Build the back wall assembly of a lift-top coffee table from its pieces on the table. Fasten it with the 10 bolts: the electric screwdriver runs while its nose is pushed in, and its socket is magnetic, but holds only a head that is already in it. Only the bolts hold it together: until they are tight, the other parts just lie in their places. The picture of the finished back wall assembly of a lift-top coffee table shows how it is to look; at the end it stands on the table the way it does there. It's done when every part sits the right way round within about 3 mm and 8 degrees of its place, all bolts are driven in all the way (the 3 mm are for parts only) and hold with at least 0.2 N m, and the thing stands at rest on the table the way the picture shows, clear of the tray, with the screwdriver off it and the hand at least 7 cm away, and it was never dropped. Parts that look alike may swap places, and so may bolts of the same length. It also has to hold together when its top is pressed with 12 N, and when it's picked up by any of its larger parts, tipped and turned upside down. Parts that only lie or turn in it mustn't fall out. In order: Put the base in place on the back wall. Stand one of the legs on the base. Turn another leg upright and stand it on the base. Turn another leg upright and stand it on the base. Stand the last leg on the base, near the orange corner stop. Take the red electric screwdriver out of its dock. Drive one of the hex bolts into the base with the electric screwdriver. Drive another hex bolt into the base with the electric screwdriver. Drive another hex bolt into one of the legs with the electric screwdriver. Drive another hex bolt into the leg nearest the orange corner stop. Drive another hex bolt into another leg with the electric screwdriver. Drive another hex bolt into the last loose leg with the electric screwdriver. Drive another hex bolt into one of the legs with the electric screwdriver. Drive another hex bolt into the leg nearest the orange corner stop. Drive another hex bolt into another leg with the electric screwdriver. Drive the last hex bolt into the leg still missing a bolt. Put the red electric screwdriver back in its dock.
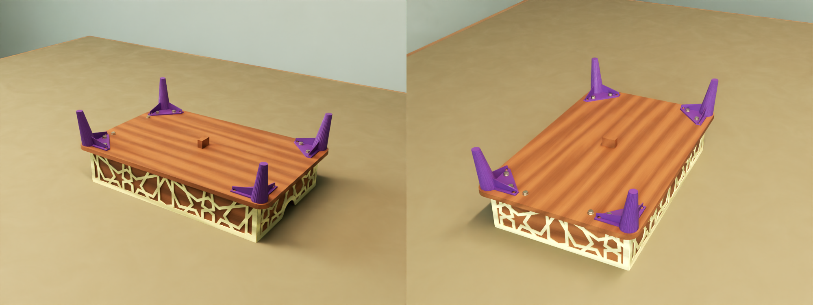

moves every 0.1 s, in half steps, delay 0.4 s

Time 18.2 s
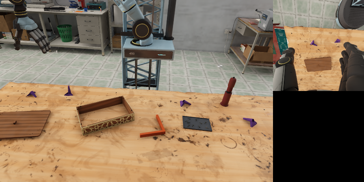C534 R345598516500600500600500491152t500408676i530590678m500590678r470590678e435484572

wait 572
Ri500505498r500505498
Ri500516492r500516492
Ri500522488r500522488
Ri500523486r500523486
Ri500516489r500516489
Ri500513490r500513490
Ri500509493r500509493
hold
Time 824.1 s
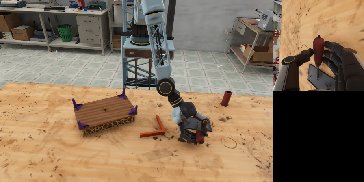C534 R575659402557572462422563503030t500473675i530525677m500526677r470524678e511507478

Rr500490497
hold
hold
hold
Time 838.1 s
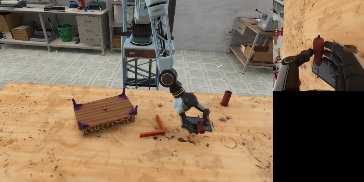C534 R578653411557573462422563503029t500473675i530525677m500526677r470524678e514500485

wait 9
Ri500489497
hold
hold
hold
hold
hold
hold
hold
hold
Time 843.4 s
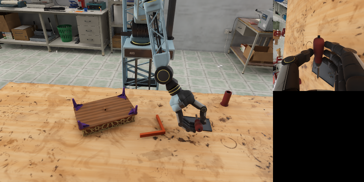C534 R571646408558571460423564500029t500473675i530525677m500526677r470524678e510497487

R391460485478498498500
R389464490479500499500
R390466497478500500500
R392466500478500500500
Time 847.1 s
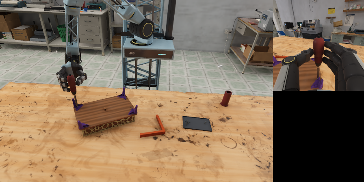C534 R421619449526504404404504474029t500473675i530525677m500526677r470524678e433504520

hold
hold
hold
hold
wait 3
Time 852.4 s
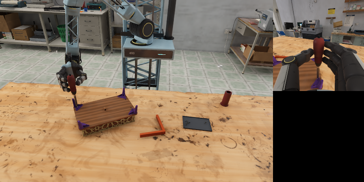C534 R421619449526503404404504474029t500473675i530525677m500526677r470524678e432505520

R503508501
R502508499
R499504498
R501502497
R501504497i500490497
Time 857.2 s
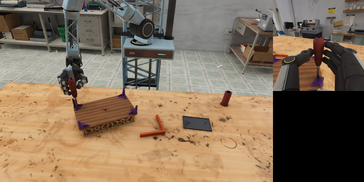C534 R421624448527503404404503474029t500473675i530525677m500526677r470524678e430509519

R499506498
hold
R502504499
Ri500489497
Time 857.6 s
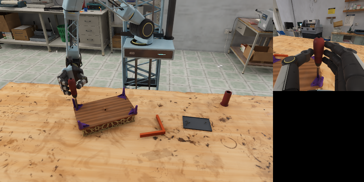C534 R421624448527503404404503474029t500473675i530525677m500526677r470524678e429509519

hold
hold
hold
R500506500
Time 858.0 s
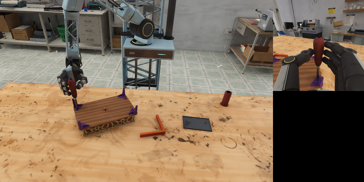C534 R421624448527503404404504474029t500473675i530525677m500526677r470524677e429509518

hold
hold
hold
hold
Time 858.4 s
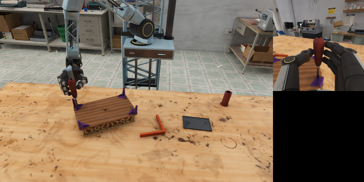C534 R421624448527503404404503474029t500473675i530525677m500526677r470524677e429509518

hold
hold
hold
R500506500
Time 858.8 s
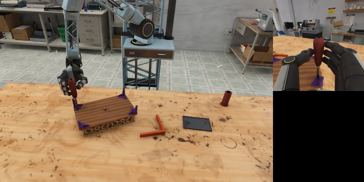C534 R421624448527503404404503474029t500473675i530525677m500526677r470524677e429510518

hold
hold
hold
hold
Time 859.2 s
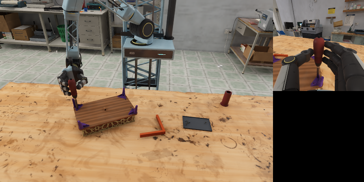C534 R421625448527503404404503474029t500473675i530525677m500526677r470524677e429510518

hold
hold
R503506501
hold
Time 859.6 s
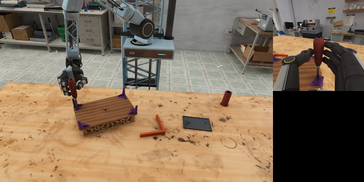C534 R421625448527503404404503474029t500473675i530525677m500526677r470524677e429510518

R500506500t500517494i500487495m500487496r500488496
hold
Ri500488496
Rm500489497
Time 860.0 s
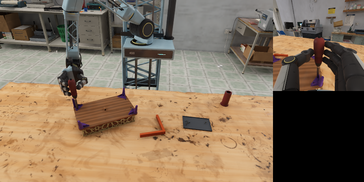C534 R421625448527503404404504473029t500475675i530526678m500527678r470525678e429510518

hold
R500506500
hold
hold
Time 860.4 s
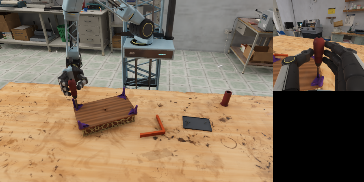C534 R421625448527503404404503473029t500474675i530525677m500526678r470524678e429510518

hold
hold
hold
hold
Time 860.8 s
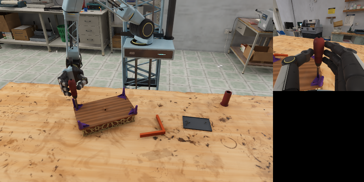C534 R421625448527503404404503474029t500474675i530525677m500526678r470524678e429510518

hold
hold
hold
hold
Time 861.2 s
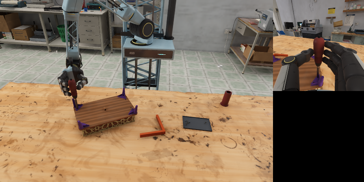C534 R421625448527503404404503474029t500474675i530525677m500526678r470524678e429510518

hold
hold
R500500500500500500500
R503498501497500504500
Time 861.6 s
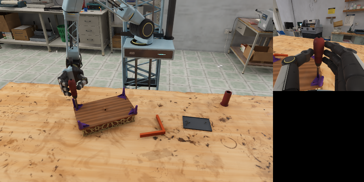C534 R421625448527503404404503474029t500474675i530525677m500526678r470524678e429510518

R511498503497500511500
R518500504494500519500r500490497
R525502505492500524500
R528504506492500529500
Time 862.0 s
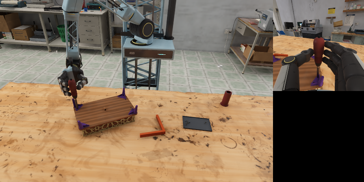C534 R421625448527503404404503474029t500474675i530525677m500526678r470524678e429510518

R531506508492500529500
R531508508492500529500
R531510508492500529500
R529510508493500526500
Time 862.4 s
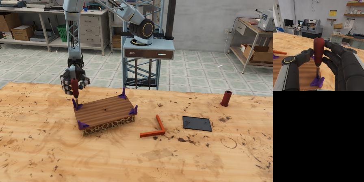C534 R424625449526502404404492474029t500473675i530526678m500526678r470523678e430510518

R523510506493500522500
R515508503497500515500
R510506502
R507502501499500503500
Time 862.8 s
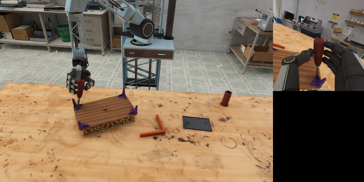C534 R431626451526502403407472475029t500473675i530526678m500526678r470523678e431510515

R504498500
R504490500
R506484503
R509480504
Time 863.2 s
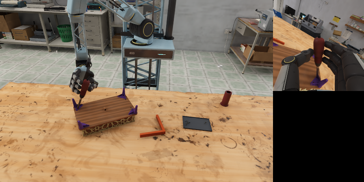C534 R435627452525503403411461476029t500473675i530525677m500526678r470524678e432510514

R508480503
R507482501
R505490502
hold
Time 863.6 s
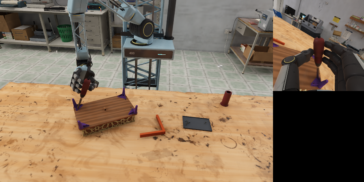C534 R436626452525502403411461476029t500473675i530525677m500526678r470524678e433509514

hold
hold
hold
hold
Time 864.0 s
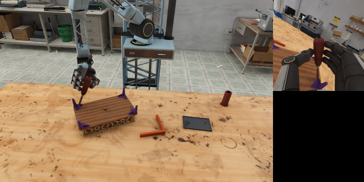C534 R437623453525502403411461476029t500473675i530525677m500526678r470524678e435506516

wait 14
Rm500488496
hold
hold
hold
Rm500489497
hold
hold
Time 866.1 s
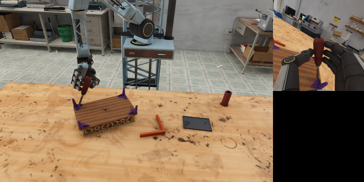C534 R437623453525502403411461476029t500473675i530525677m500526677r470524678e435506516

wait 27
Rt500518494
hold
hold
hold
hold
hold
hold
hold
hold
hold
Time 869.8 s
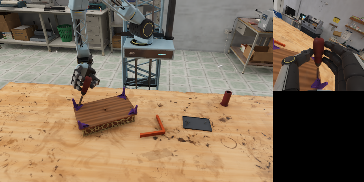C534 R437623453525502403411461476029t500473675i530525677m500526677r470523678e435506516

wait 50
R504492500
R512484498
R526478484499492498500
R540476468500484496500
R555478451499474494500
R573476441501468493500e536492470
R585480438501464493500
R592484438503464492500
